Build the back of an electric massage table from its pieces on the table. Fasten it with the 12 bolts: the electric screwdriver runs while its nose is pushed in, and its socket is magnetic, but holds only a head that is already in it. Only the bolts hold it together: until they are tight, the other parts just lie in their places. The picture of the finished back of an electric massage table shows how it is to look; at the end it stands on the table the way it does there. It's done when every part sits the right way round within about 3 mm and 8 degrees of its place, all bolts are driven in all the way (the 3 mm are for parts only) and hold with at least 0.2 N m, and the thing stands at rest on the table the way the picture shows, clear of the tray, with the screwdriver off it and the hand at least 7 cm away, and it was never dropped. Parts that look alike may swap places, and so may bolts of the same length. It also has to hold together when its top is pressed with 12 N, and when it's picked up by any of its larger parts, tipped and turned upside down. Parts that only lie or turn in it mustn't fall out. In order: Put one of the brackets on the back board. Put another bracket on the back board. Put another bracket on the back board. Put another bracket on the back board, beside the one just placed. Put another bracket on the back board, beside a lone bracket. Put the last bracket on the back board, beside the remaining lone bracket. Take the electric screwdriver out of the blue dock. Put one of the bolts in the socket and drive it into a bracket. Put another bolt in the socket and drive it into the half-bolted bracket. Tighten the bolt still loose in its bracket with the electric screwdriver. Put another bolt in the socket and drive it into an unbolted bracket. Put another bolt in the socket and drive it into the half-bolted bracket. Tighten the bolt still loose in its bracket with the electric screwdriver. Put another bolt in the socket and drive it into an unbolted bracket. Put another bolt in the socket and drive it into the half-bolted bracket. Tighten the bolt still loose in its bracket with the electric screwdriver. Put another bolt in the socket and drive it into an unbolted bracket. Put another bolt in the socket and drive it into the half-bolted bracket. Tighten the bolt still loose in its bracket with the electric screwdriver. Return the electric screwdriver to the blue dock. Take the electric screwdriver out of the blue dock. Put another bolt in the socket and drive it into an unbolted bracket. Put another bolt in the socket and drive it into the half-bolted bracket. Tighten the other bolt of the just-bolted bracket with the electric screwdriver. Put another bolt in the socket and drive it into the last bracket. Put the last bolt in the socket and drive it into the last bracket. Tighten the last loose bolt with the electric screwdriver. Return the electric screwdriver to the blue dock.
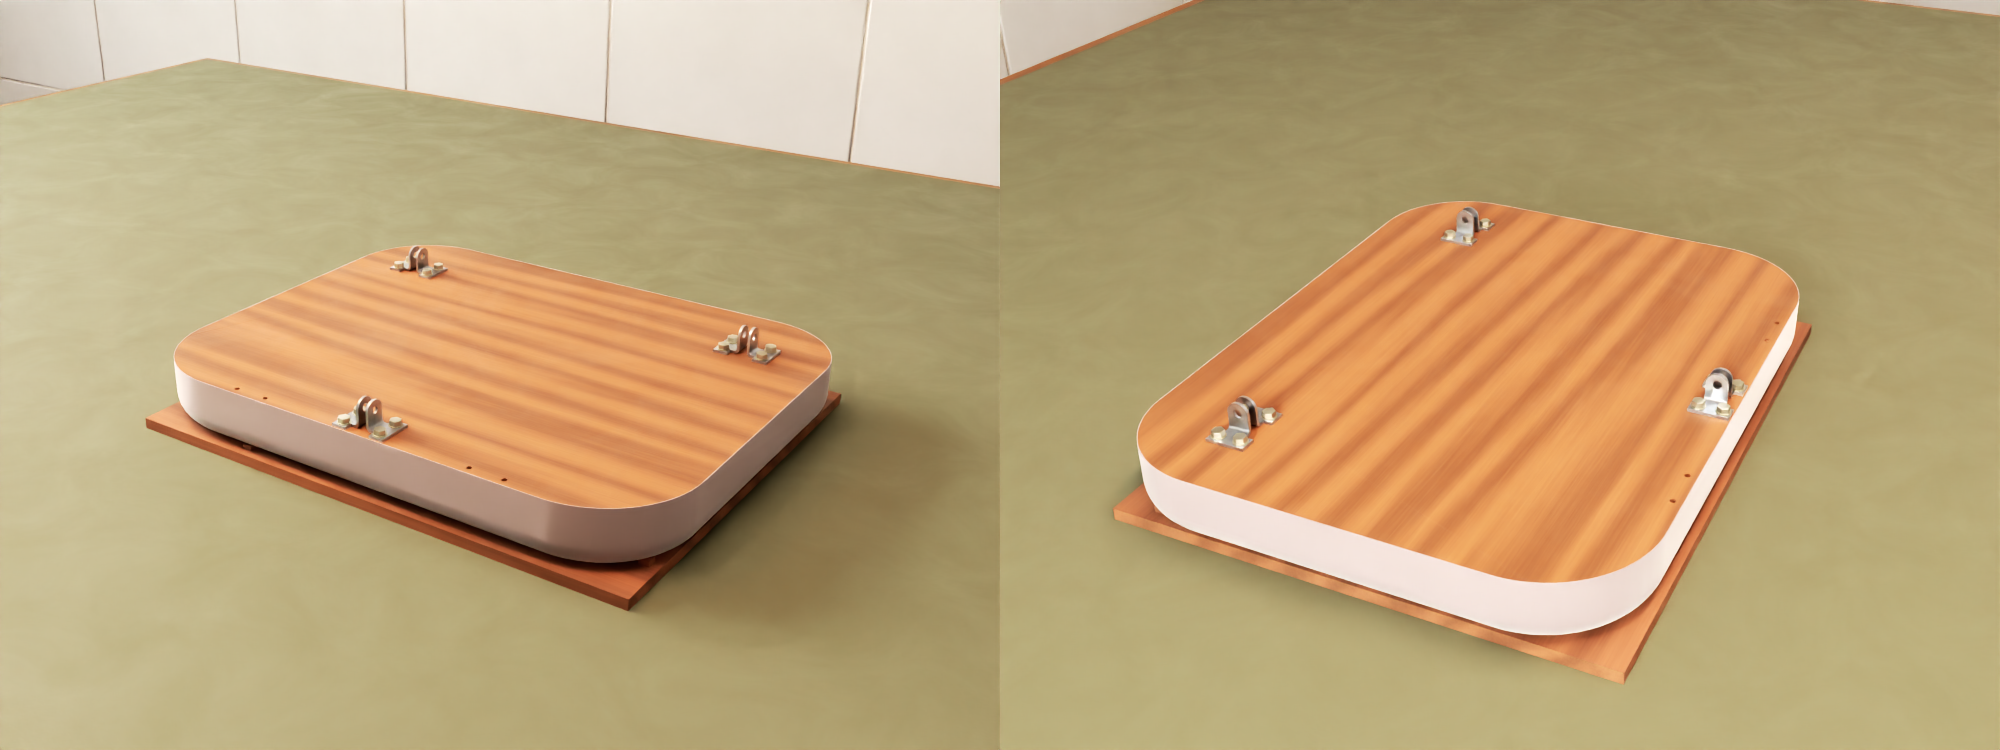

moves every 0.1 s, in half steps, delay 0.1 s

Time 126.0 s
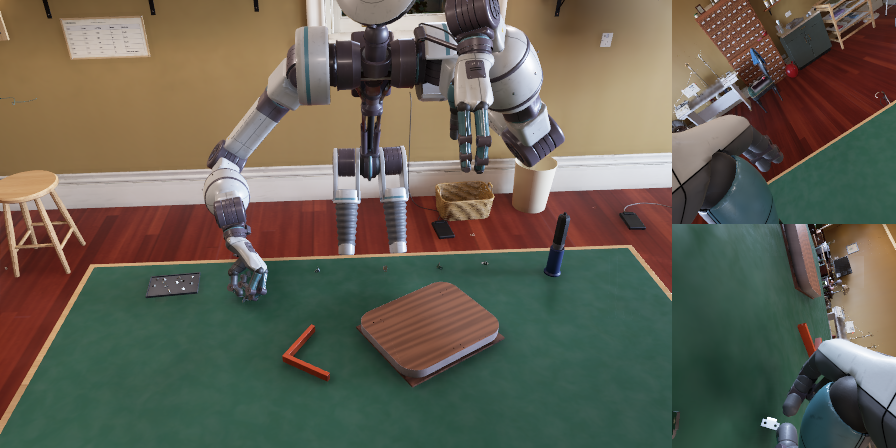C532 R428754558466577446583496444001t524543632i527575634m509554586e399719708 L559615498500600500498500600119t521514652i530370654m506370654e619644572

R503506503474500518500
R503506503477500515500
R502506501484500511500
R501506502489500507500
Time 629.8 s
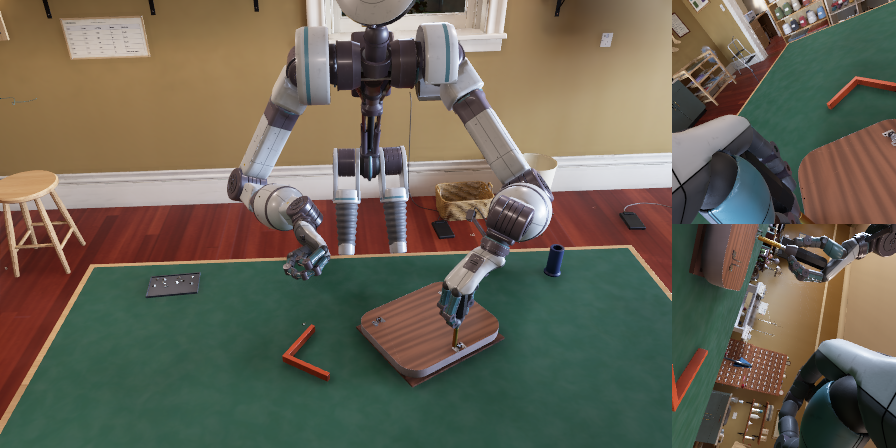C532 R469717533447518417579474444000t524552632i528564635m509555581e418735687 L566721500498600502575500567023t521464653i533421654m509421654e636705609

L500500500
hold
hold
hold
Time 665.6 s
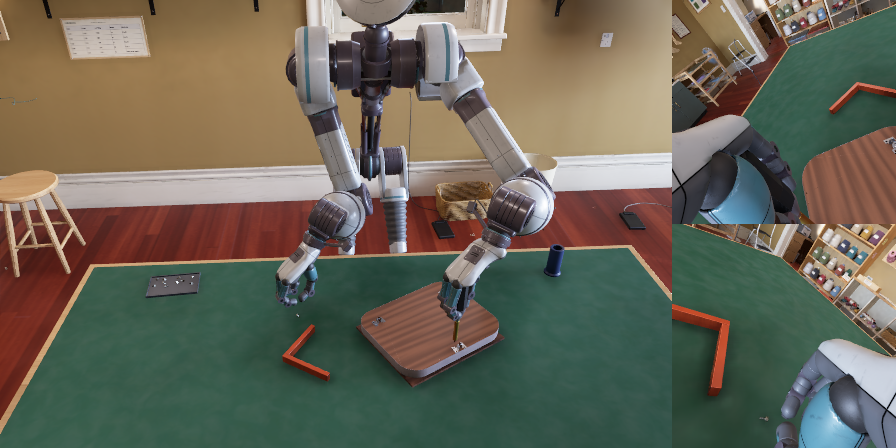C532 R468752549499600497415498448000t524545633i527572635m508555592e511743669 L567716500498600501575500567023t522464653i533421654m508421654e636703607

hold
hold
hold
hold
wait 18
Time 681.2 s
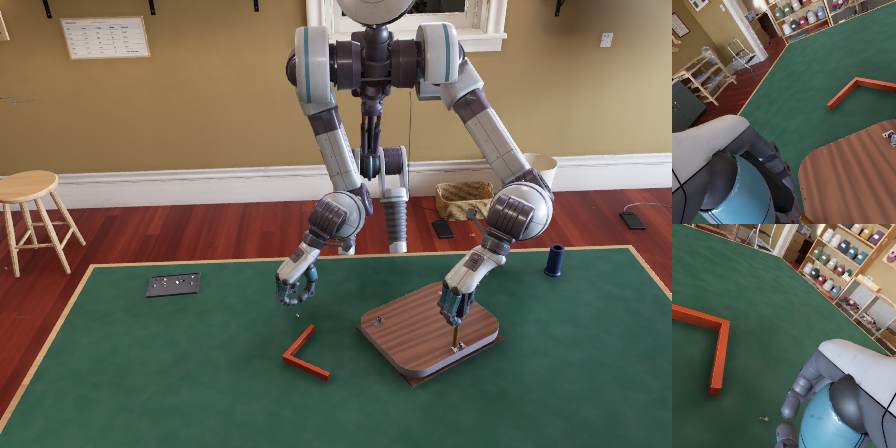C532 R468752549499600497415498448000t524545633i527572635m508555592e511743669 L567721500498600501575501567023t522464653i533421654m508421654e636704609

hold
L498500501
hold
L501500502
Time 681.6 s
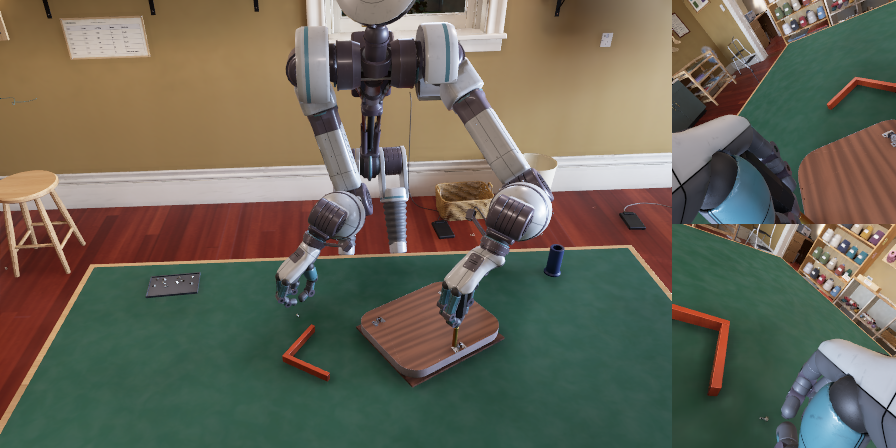C532 R468752549499600497415498448000t524545633i527572635m508555592e511743669 L566721500498600501575500567023t522464653i533421654m508421654e636704609

L501500502
hold
L500500500
hold
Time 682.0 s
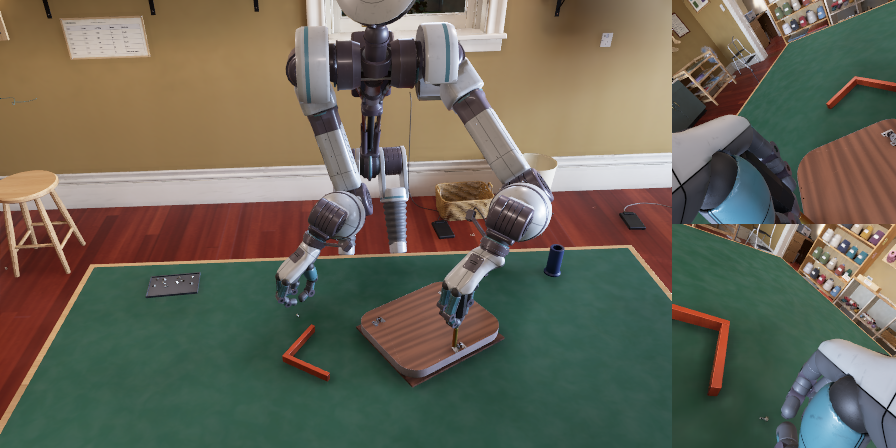C532 R468752549499600497415498448000t524545633i527572635m508555592e511743669 L567721500498600501575501567023t522464653i533421654m508421654e636705609

hold
hold
hold
hold
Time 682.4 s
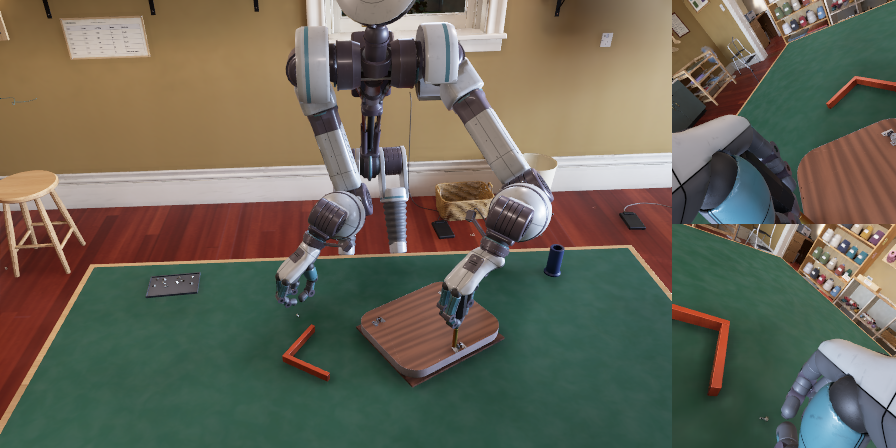C532 R468752549499600497415498448000t524545633i527572635m508555592e511743669 L567722500498600501575500567023t522464653i533421654m508421654e636705609

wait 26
L498498501
L498500501
L500502500
L500506500
L500508500
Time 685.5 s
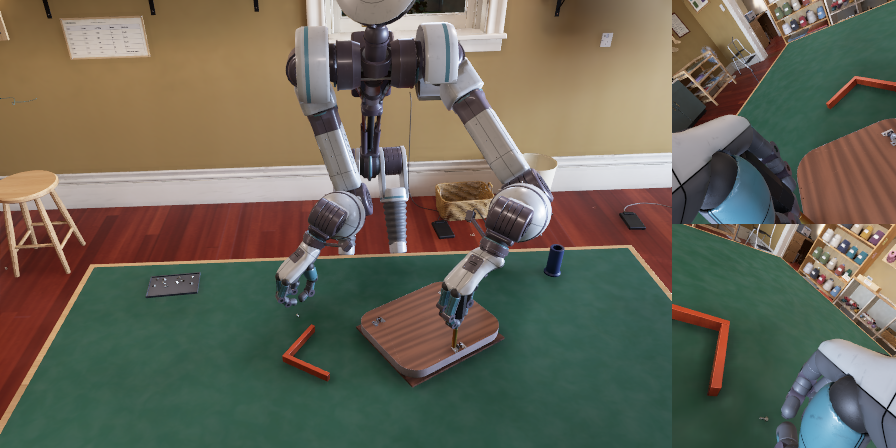C532 R468751549499600497415498448000t524545633i527572635m508555592e511743669 L566722500498600501575501567023t522464653i533421654m508421654e636705609

L500510500
L500512500
hold
L502510499
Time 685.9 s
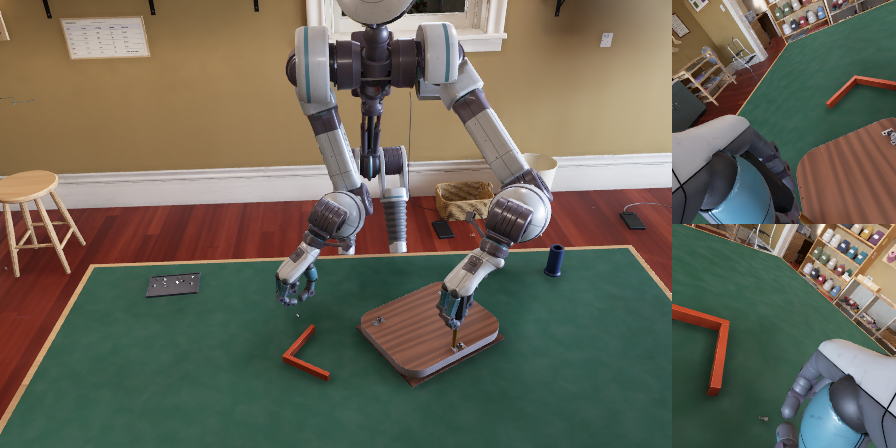C532 R468751549499600497415498448000t524545633i527572635m508555592e511743669 L566723500498600501575501567022t522464653i533421654m508421654e636705609

hold
L502508501
L501508504502500499500
L499508502
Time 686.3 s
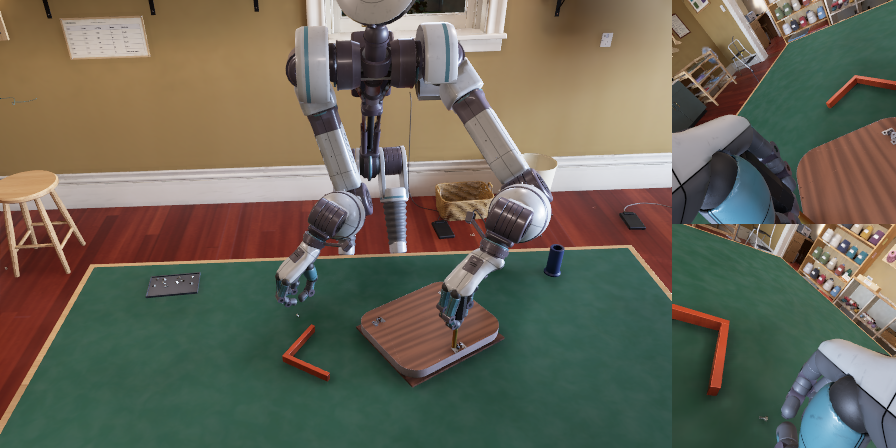C532 R468752549499600497415498448000t524545633i527572635m508555592e511743669 L566723500498600501575501567022t522464653i533421654m508421654e636705610

hold
L498508499
L499508498
L501508498
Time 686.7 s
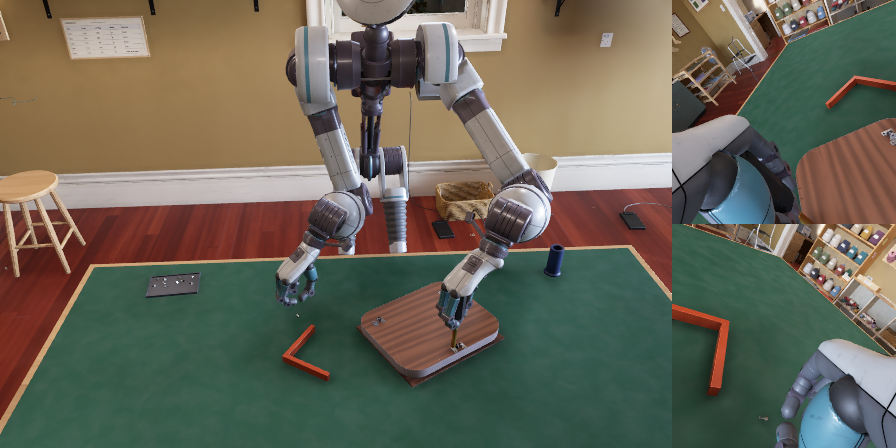C532 R468751549499600497415498448000t524545633i527572635m508555592e511743669 L566723500498600501575501567022t522464653i533421654m508421654e635705609

hold
Li499512496
L501508502
hold
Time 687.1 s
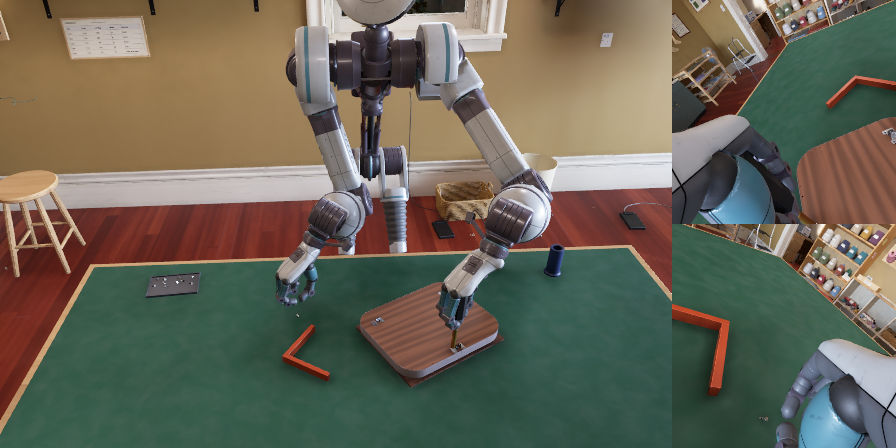C532 R468751549499600497415498448000t524545633i527572635m508555592e511743669 L566723500498600501575501567022t522464653i534422654m508421654e635705609

hold
hold
hold
hold
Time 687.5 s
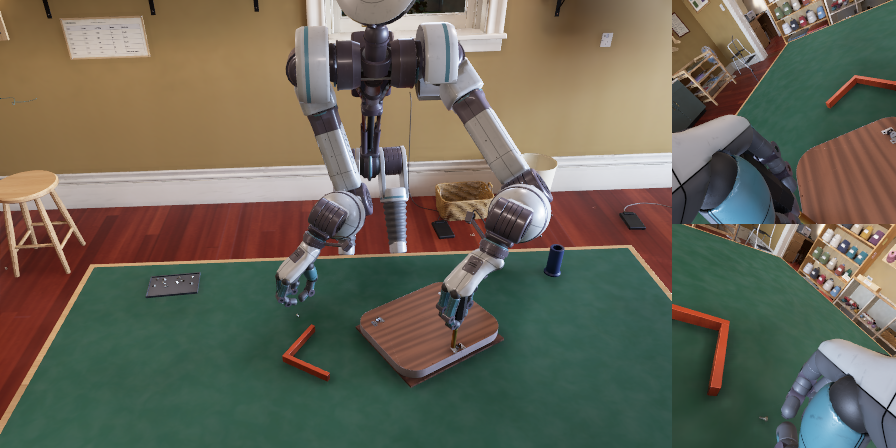C532 R468751549499600497415498448000t524545633i527572635m508555592e511743669 L566723500498600501575501567022t522464653i534422654m508421654e635705609

hold
R500500500
hold
hold
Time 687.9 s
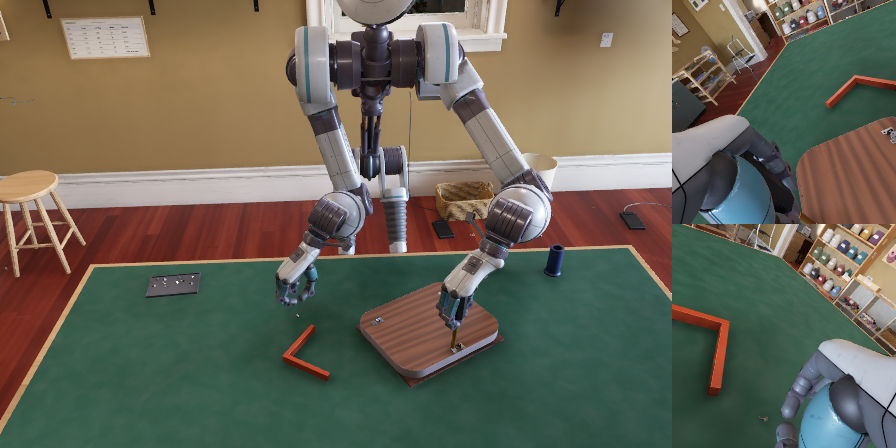C532 R468751549499600497415498448000t524545633i527572635m508555592e511743669 L566723500498600502575501567022t522464653i534422654m508421654e635705609

hold
hold
hold
hold
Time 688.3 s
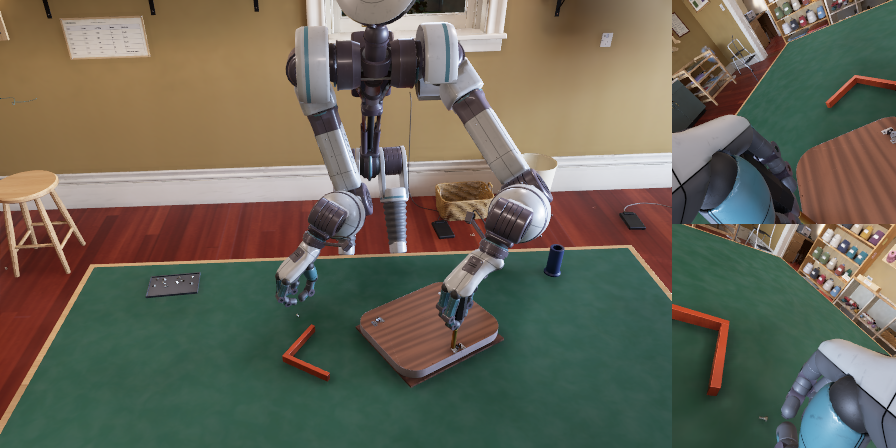C532 R468751549499600497415498448000t524545633i527572635m508555592e511743669 L566723500498600502575500567022t522464653i534422654m508421654e635705609

hold
hold
hold
hold
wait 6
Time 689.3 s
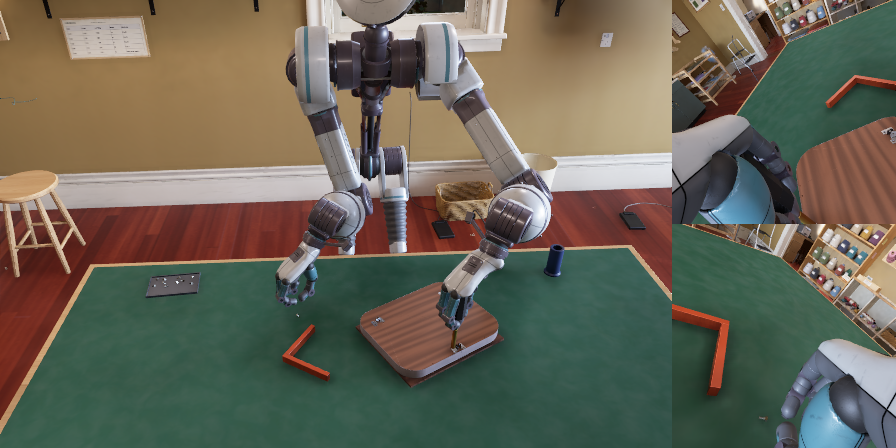C532 R468751549499600497415498448000t524545633i527572635m508555592e511743669 L566723500498600502575500567022t522464653i534422654m508421654e635705609

hold
hold
hold
hold
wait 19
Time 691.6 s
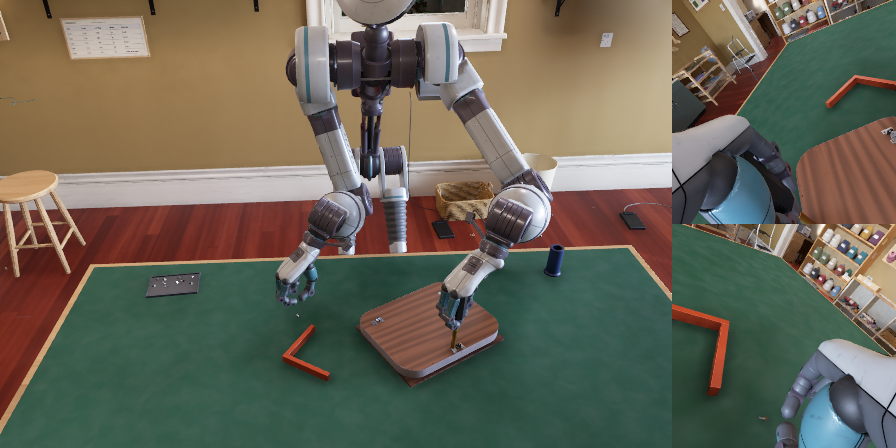C532 R468751549499600497415498448000t524545633i527572635m508555592e511743669 L566723500498600502575501567022t522464653i534422654m508421654e635705609

hold
hold
hold
hold
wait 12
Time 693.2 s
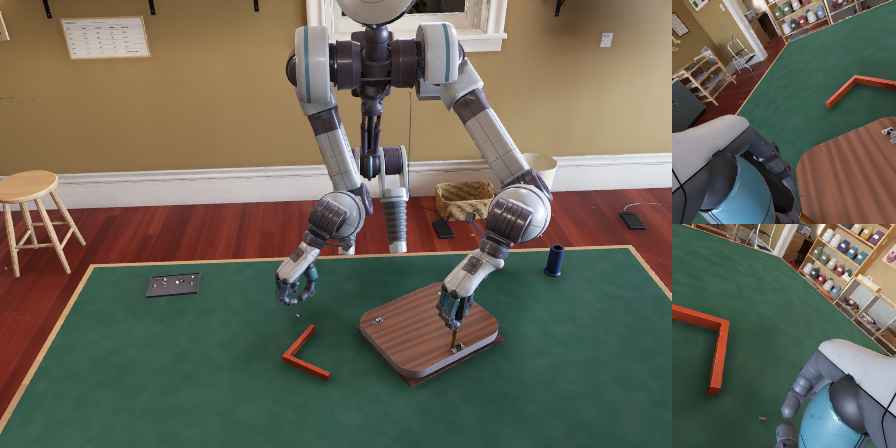C532 R468751549499600497415498448000t524545633i527572635m508555592e511743669 L566723500498600502575501567022t522464653i534422654m508421654e635705609

hold
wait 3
L500504500
L500498500
L501492502
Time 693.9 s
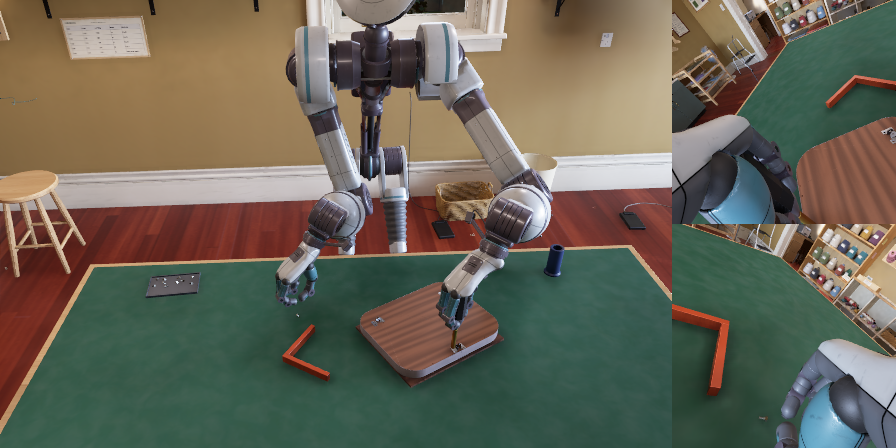C532 R468751549499600497415498448000t524545633i527572635m508555592e511743669 L566723500498600502575500567022t522464653i534422654m508421654e635705609

L502486501
L502474499
L500466500
L498472501
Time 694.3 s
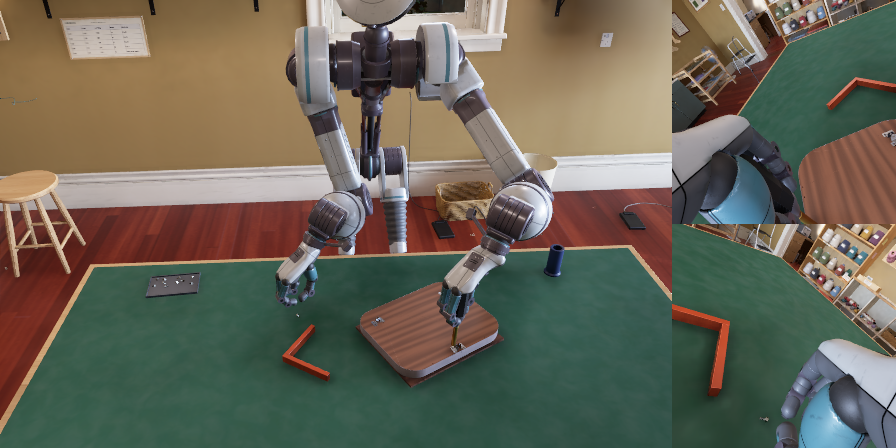C532 R468751549499600497415498448000t524545633i527572635m508555592e511743669 L566719500498600502575500567022t522464653i534422654m508421654e636704608

L500480500
L500484500
L500490500
hold
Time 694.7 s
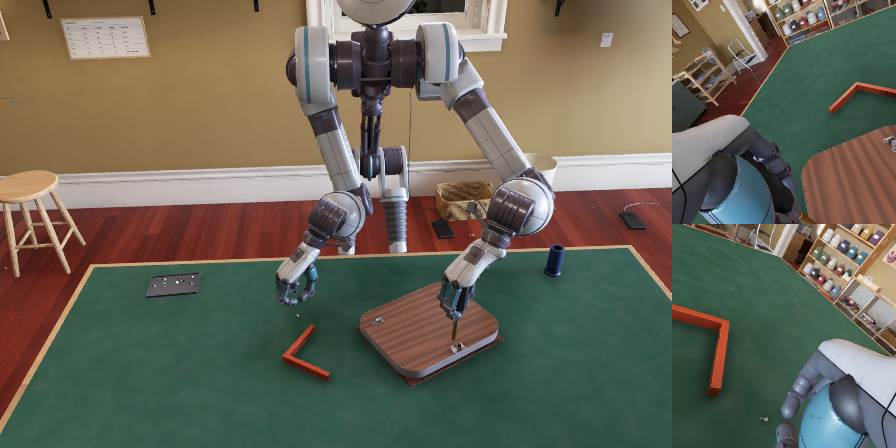C532 R468751549499600497415498448000t524545633i527572635m508555592e511743669 L566716500498600502575500567022t522464653i534422654m509421654e636703607

hold
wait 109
R500500500t500497500i500503500
R499502498498500499500
R498504494495500495500
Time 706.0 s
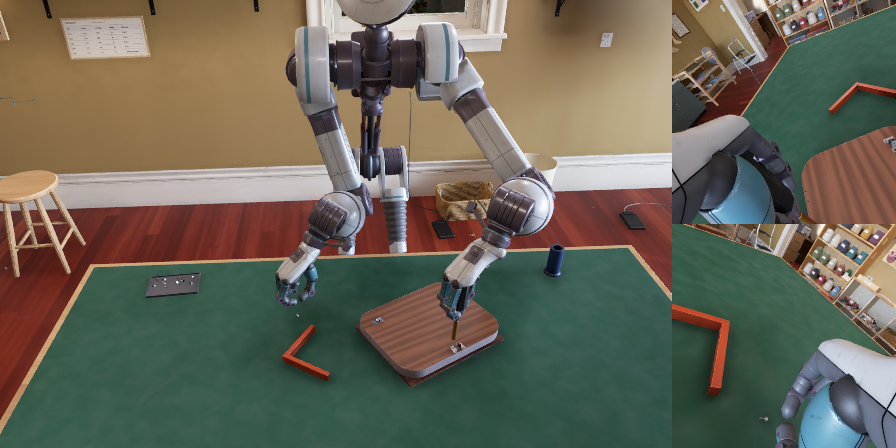C532 R468752549499600497415498448000t524543633i527574635m508555592e511743669 L566716500498600502575500567022t522464653i534422654m508421654e636702607

R499508490494500493500
R500512485491498490500
R498516484489498489500
R496520486486498487500
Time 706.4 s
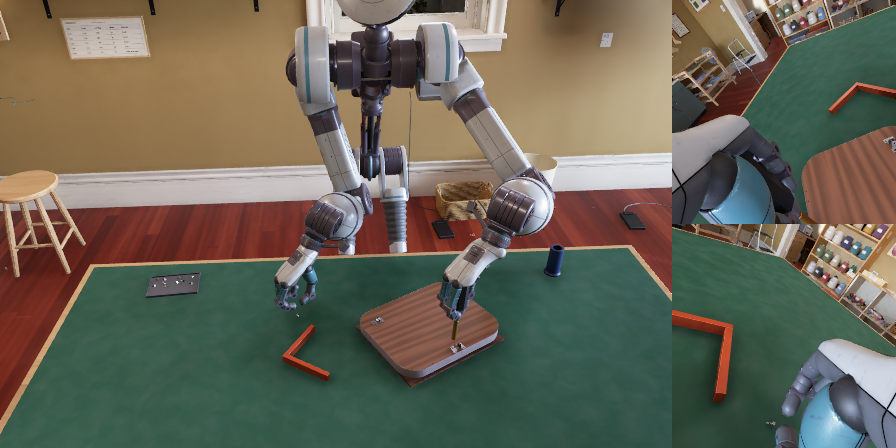C532 R468754546506599491415500448002t524542633i527575635m508555592e511743670 L566716500498600502575500567022t522464653i534422654m508421654e636702607

R498520486486498487500
R499522490489500489500
R498520494492500492500
R499516498495500495500
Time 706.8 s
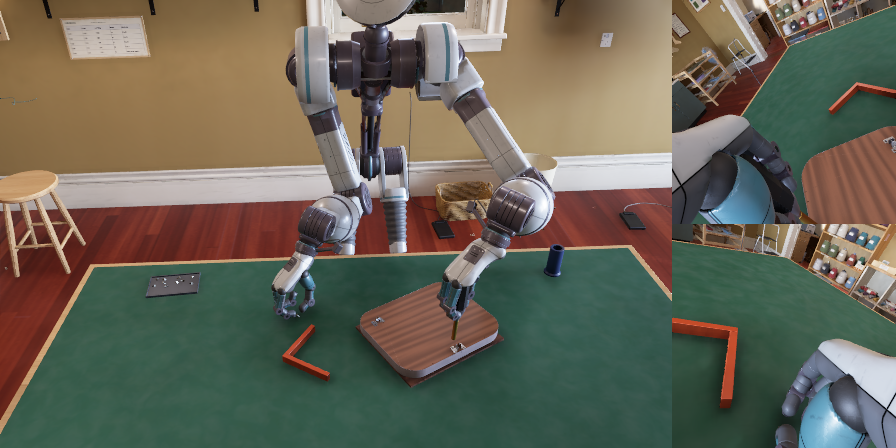C532 R468758543513598484415503447002t524542633i527575635m508555592e510744672 L566716500498600502575500567022t522464653i534422654m508421654e636702607

R499510498
R500506500498500499500
hold
hold
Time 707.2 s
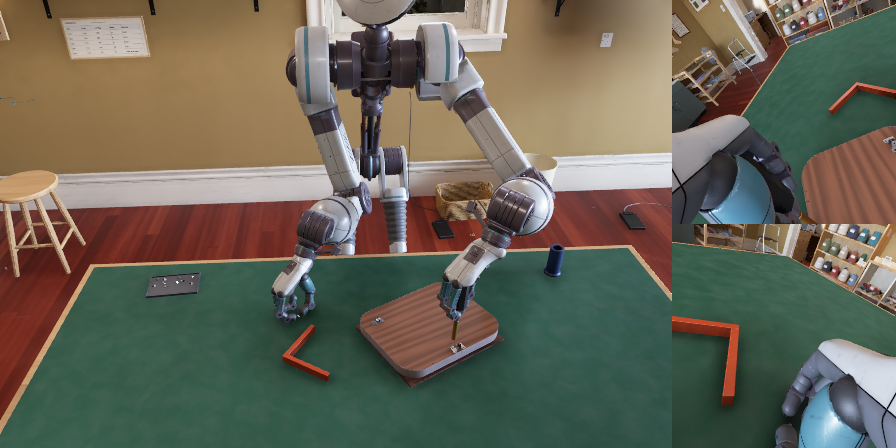C532 R468760543515597482415503447002t524542633i527575635m508555592e510744673 L566716500498600502575500567022t522464653i534422654m508421654e636702607

hold
hold
Re557480489
hold
hold
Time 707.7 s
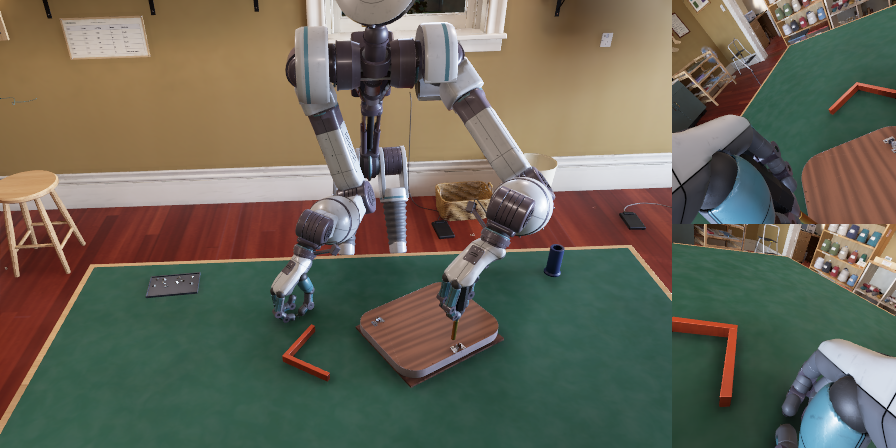C532 R468760543515597482415503447002t524542633i527575635m508555593e517741672 L566716500498600502575500567022t522464653i534422654m508421654e636703607

hold
R500502500
hold
hold
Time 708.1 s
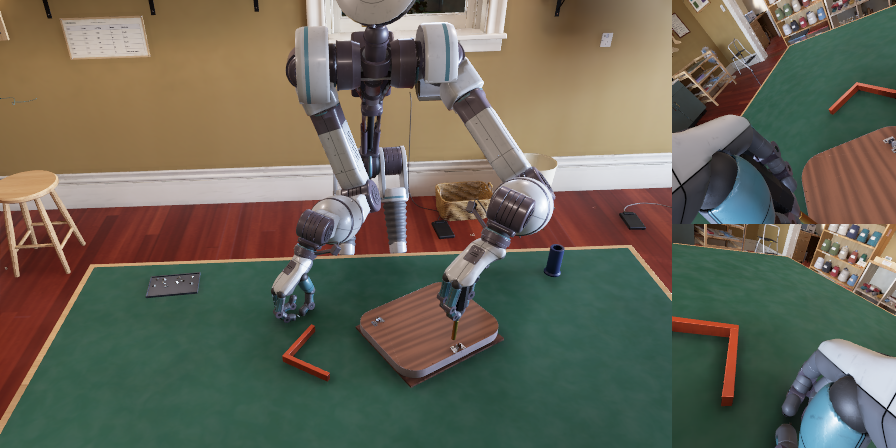C532 R468760543515597482415503447002t524542633i527575635m508555593e517742672 L566716500498600502575500567022t522464653i534422654m508421654e636703607

R500502500
Rt500500501
Ri499500501
Rt500499501
hold
Re526490495
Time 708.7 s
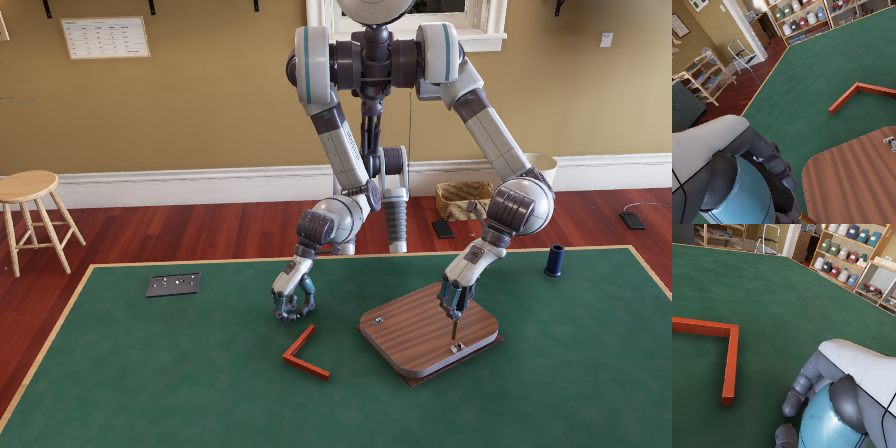C532 R468760543514597482415503447002t524542633i527575636m508555592e517742672 L566716500498600502575500567022t522464653i534422654m508421654e636703607

Rt500501500i500498500
Rt500505500i501495500
hold
Rt500504500i501495500
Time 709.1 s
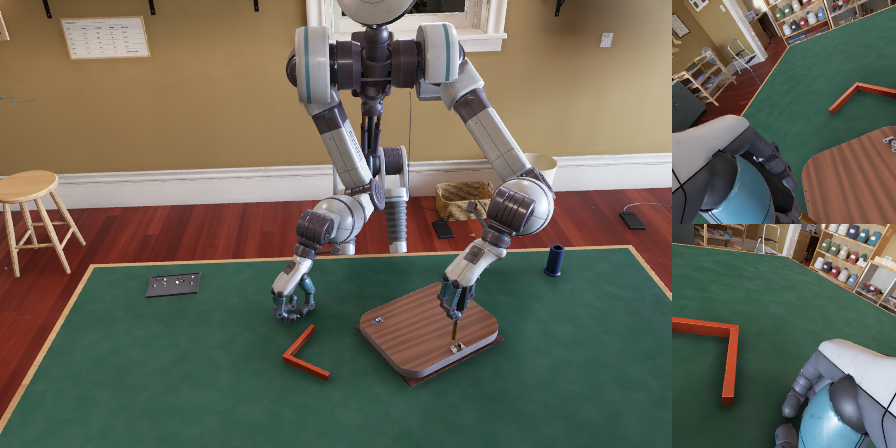C532 R468760543514597482415503447000t524543633i527573635m508555592e520740671 L566716500498600502575500567022t522464653i534422654m508421654e636703607

Rt500503500i500495500
Rt500503500
Rt500503500i500497500
Rt500499499i500499499
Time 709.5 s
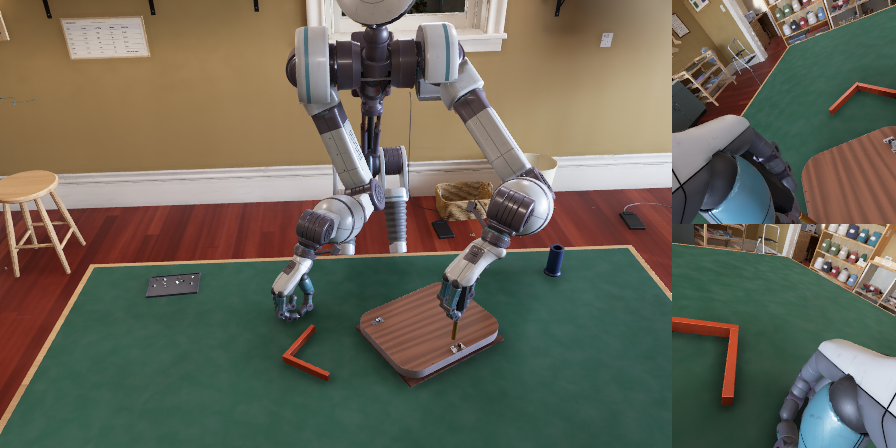C532 R468760543514597482415503447000t524548633i528567636m508555592e521740671 L566716500498600502575500567022t522464653i534422654m508421654e636703607

Rt500501499i500498498m500500498
Rm500499496
Ri500497499
R500496500m500500496
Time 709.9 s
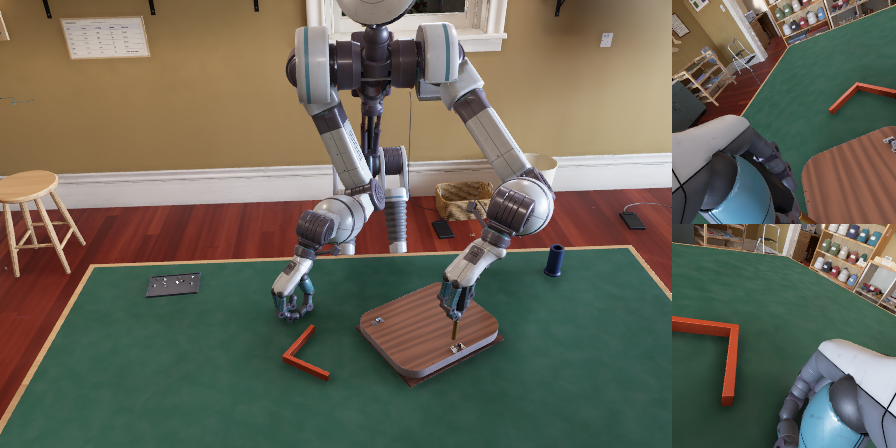C532 R468760543514597482415503447000t524548632i528565634m508554590e521740671 L566716500498600502575500567022t522464653i534422654m508421654e636703607

R500492500m500500496
R500488500t500502499m500500496
R500486500m500500497
R500486500
